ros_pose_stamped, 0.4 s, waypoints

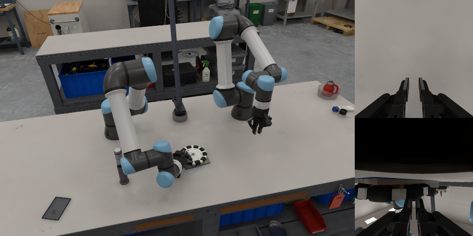R 404 -61 49, -82 48 -30, -50 -87 -2, 6. L 421 331 149, 0 -1 -100, 0 -100 1, 20. Camera 1388 -263 958, -82 14 -56, 20 98 -4
right_pose: {position: {x: 0.4036, y: -0.0612, z: 0.0485}, orientation: {x: -0.779, y: 0.204, z: 0.571, w: 0.160}}
right_gripper: {position: 0.0063}
left_pose: {position: {x: 0.4206, y: 0.3309, z: 0.1492}, orientation: {x: 1.000, y: 0.002, z: -0.001, w: 0.003}}
left_gripper: {position: 0.0200}

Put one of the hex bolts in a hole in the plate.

right_pose: {position: {x: 0.4036, y: -0.0611, z: 0.0457}, orientation: {x: -0.779, y: 0.203, z: 0.571, w: 0.160}}
right_gripper: {position: 0.0062}
left_pose: {position: {x: 0.4205, y: 0.3310, z: 0.1492}, orientation: {x: 1.000, y: 0.002, z: -0.002, w: 0.003}}
